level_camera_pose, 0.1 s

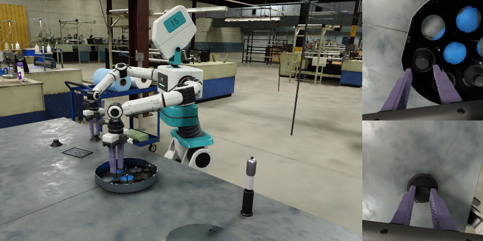R -540 608 1803, 0 100 0, 70 0 72, 30. L -266 551 1179, -1 100 -1, 38 1 93, 45. Base. Camera 1409, 1 27 96, 100 -3 0
R365652701500600500570500572030 L434638545499600499538501593045 B500500500

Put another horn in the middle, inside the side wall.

R365646701500600500570500572022
